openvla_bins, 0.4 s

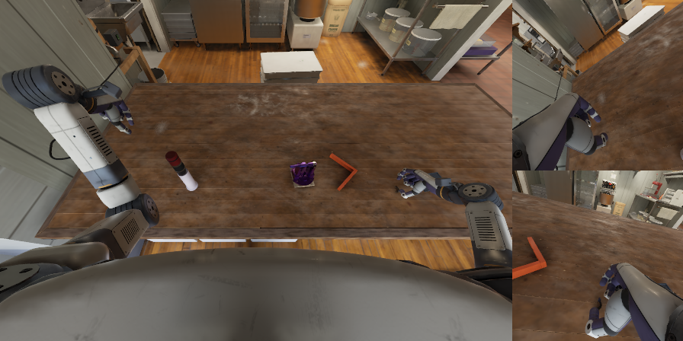R 582 61 703, -38 38 84, 27 -83 49, 28, tips 16 17 107, 16 76 108, 6 43 74, -10 40 66, -21 39 59. L -408 -144 548, 0 53 85, 17 84 -52, 12, tips 15 -27 124, 15 -66 126, 6 -43 74, -10 -40 66, -21 -39 60. Base. Head 0 58. Camera 656, 0 -53 -85

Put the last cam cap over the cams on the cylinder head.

131 137 135 127 123 133 73 128 128 128 128 128 128 128 128 128 128 128 128 128 128 128 128 128 128 128 128 128 32 128 128 128 128 128 128 128 128 128 128 128 128 128 128 128 128 128 128 128 128
